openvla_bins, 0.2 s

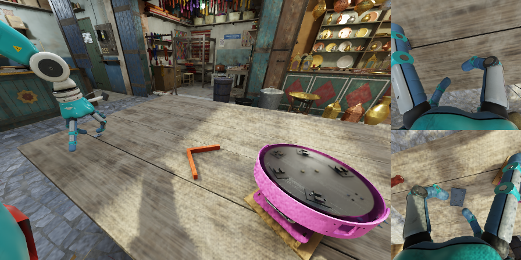R 431 59 -8, 1 87 50, -5 -49 87, 38, tips 0 -26 111, 97 0 108, 0 26 112, -96 0 108. L -365 10 461, 5 82 57, 99 -10 6, 32, tips 0 23 111, 96 0 108, 0 -23 111, -96 0 108. Base. Head 35 30. Camera 326, 0 -87 -50

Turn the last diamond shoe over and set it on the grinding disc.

128 128 128 128 128 128 76 128 128 128 128 128 128 128 128 128 128 128 128 96 140 149 129 118 121 64 128 128 128 128 128 128 128 128 128 128 128 128 128 128 128 128 128
